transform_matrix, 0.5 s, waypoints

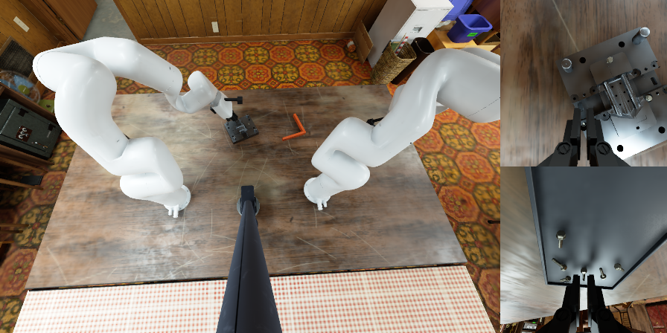R 311 -735 36, -26 -33 -91, 79 -61 0, 8. L 465 57 56, 0 -48 -88, -100 1 0, 6. Camera -104 -3 782, 36 -2 -93, -5 -100 0
right matrix: 0.553 0.792 -0.259 0.311 0.719 -0.611 -0.331 -0.735 -0.420 -0.003 -0.907 0.036; gripper: 0.008
left matrix: -0.005 -1.000 -0.002 0.465 -0.879 0.005 -0.477 0.057 0.477 0.000 -0.879 0.056; gripper: 0.006

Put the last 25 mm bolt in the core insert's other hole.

right matrix: 0.554 0.791 -0.259 0.310 0.720 -0.611 -0.329 -0.735 -0.418 -0.004 -0.908 0.030
left matrix: -0.004 -1.000 -0.002 0.463 -0.879 0.004 -0.477 0.057 0.477 0.000 -0.879 0.054; gripper: 0.000
